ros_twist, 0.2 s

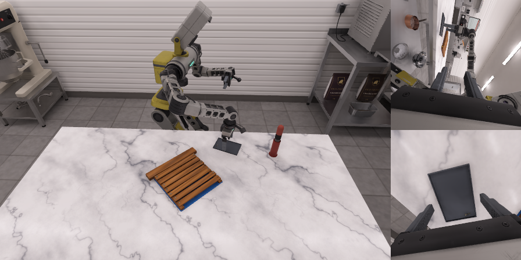R 440 -329 39, 0 0 -100, -11 -99 0, 110. L 309 142 139, 0 -100 1, 0 1 100, 40. Base. Camera 585 -1324 987, -25 72 -65, 95 31 -1

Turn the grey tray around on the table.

right_twist: {linear: {x: 0.001, y: 0.003, z: -0.062}, angular: {x: 0.00, y: 0.00, z: 0.00}}
right_gripper: {position: 0.110}
left_twist: {linear: {x: 0.000, y: 0.000, z: 0.000}, angular: {x: 0.00, y: 0.00, z: 0.00}}
left_gripper: {position: 0.040}
cmd_vel: {linear: {x: 0.000, y: 0.000}, angular: {z: 0.00}}
